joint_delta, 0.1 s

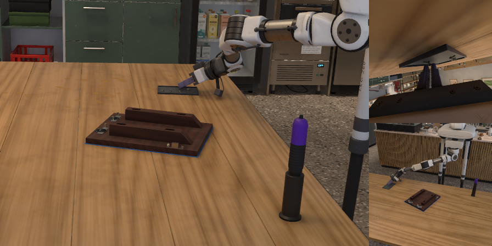R joints 45 82 116 60 151 60 -104, 569 -709 22, 69 -50 -52, 59 81 0, 6. Torso joints 636. Base. Camera 886 1453 591, -14 -94 -31, -99 14 5

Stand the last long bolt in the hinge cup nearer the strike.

R466526490552475505526494 B500500500
